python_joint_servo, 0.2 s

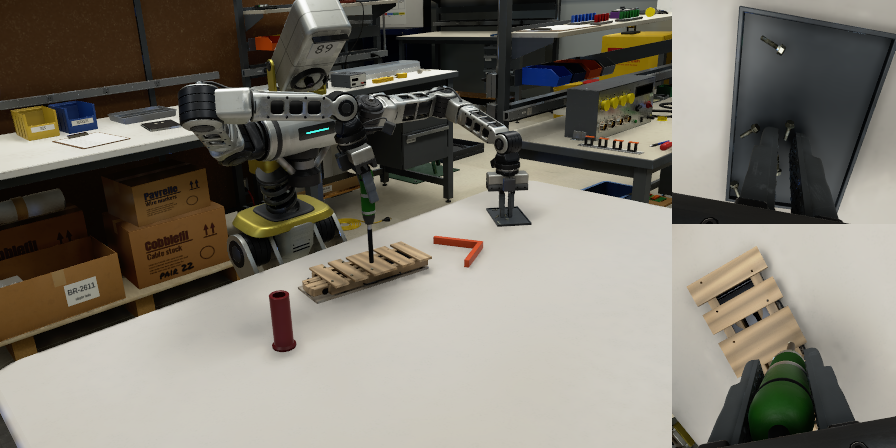R joints 124 38 -109 114 -66 68 5, 396 -79 982, 12 24 -96, 91 -42 1, 31. L joints 60 89 -77 100 87 -72 -33, 352 482 777, 2 -2 -100, 69 72 0, 11. Torso joints 325. Base. Camera 1396 -961 1398, -74 58 -34, 63 77 -7
right.servo_j([2.162, 0.669, -1.898, 1.994, -1.158, 1.184, 0.091])
right.gripper.move(0.031)
left.servo_j([1.042, 1.551, -1.344, 1.737, 1.526, -1.251, -0.579])
left.gripper.move(0.011)
torso.move(0.325)
base.move(0.000, 0.000, 0.000)

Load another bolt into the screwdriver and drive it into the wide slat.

right.servo_j([2.163, 0.669, -1.896, 1.994, -1.156, 1.186, 0.092])
right.gripper.move(0.021)
left.servo_j([1.039, 1.537, -1.345, 1.733, 1.504, -1.271, -0.564])
